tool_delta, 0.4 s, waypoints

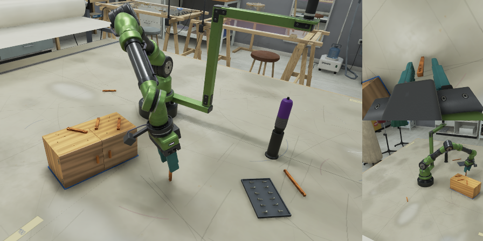R -1 512 628, 21 97 13, 52 0 -86, 40. Camera 1348, 3 51 86, 100 -6 0

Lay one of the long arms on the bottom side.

R492499498499555500496
